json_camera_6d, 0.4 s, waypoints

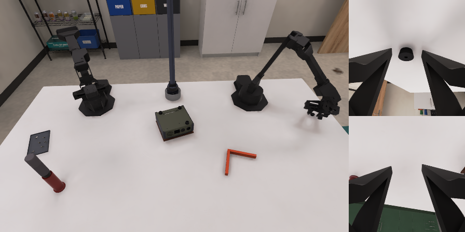R -356 -36 918, 14 84 52, 89 -34 31, 40. L 778 -13 1098, 21 30 93, -92 -25 29, 40. Camera 810, -2 -70 -71
{"right": {"position": [-0.356, -0.036, 0.918], "rotation": [-0.439, -0.417, 0.796, 0.887, -0.339, 0.313], "gripper": 0.040}, "left": {"position": [0.778, -0.013, 1.098], "rotation": [-0.321, 0.920, -0.226, -0.924, -0.252, 0.287], "gripper": 0.040}}

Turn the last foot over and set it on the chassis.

{"right": {"position": [-0.356, -0.035, 0.918], "rotation": [-0.439, -0.417, 0.796, 0.887, -0.339, 0.313], "gripper": 0.040}, "left": {"position": [0.777, -0.012, 1.099], "rotation": [-0.322, 0.920, -0.226, -0.925, -0.253, 0.285], "gripper": 0.030}}
